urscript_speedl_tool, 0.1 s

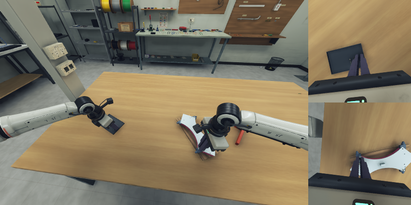R 238 517 215, 0 100 1, 0 -1 100, 6. L -240 551 354, 17 96 22, 79 0 -62, 7. Base. Head 0 44. Camera 569, 0 69 72, 100 0 0

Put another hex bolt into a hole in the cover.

speedl(in_tool([-0.001, -0.002, 0.014, 0.00, 0.00, 0.00]), a=5) # right
rq_move(255) # right
speedl(in_tool([0.000, 0.000, 0.000, 0.00, 0.00, 0.00]), a=5) # left
rq_move(238) # left
set_base([0.000, 0.000, 0.00])
set_head([0.00, 0.00])
